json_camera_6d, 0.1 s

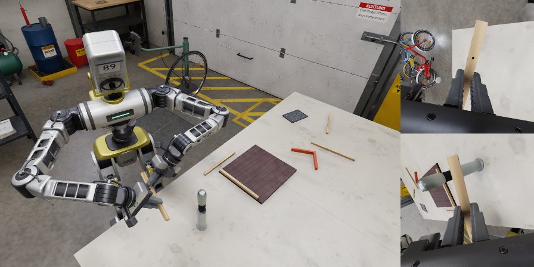R -154 251 911, 62 33 72, -62 77 18, 12. L -191 198 975, -61 77 19, 62 31 72, 11. Base. Camera 1011, 0 -77 -63
{"right": {"position": [-0.154, 0.251, 0.911], "rotation": [0.490, 0.552, -0.675, -0.615, 0.767, 0.181], "gripper": 0.012}, "left": {"position": [-0.191, 0.198, 0.975], "rotation": [-0.497, -0.553, 0.669, 0.620, 0.312, 0.720], "gripper": 0.011}, "base": [0.000, 0.000, 0.000]}

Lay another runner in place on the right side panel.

{"right": {"position": [-0.155, 0.251, 0.912], "rotation": [0.490, 0.552, -0.675, -0.615, 0.767, 0.181], "gripper": 0.036}, "left": {"position": [-0.191, 0.198, 0.975], "rotation": [-0.492, -0.553, 0.673, 0.625, 0.315, 0.715], "gripper": 0.000}, "base": [0.000, 0.000, 0.000]}
